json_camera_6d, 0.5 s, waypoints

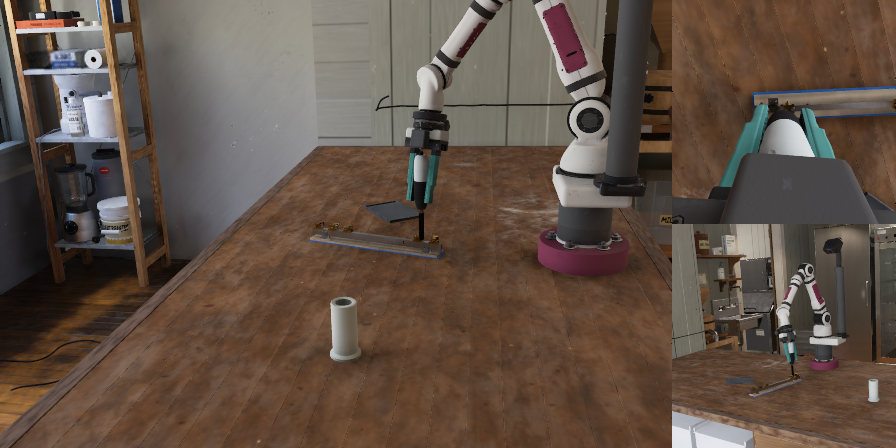R 174 -57 1417, -11 99 10, -81 -15 57, 30. Camera 516, -4 -95 -31
{"arm": {"position": [0.174, -0.057, 1.417], "rotation": [-0.576, 0.017, -0.817, -0.810, -0.148, 0.567], "gripper": 0.030}}

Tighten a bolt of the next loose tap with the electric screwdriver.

{"arm": {"position": [0.175, -0.060, 1.416], "rotation": [-0.541, 0.029, -0.840, -0.835, -0.134, 0.533], "gripper": 0.000}}
